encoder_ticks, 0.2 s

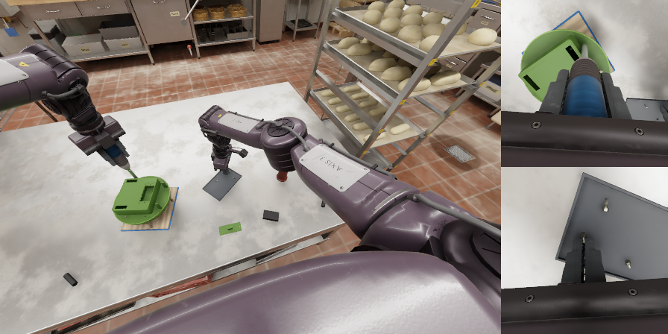R joints 76 -5 -108 24 -70 9 62, 608 -68 15, 0 0 -100, -88 47 0, 2. L joints 113 24 -132 65 -70 32 -16, 613 256 224, -1 0 -100, 58 -82 -1, 34. Torso joints 733. Base. Head -18 53. Camera 126 -22 676, 57 -19 -80, -31 -95 0
2909,1988,820,2325,1255,2146,2750,2,3335,2325,550,2786,1253,2413,1861,34,733,0,0,2048,1842,2650

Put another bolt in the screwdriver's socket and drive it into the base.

2907,1984,817,2318,1254,2150,2748,0,3332,2329,552,2790,1259,2407,1865,0,733,0,0,2048,1842,2650
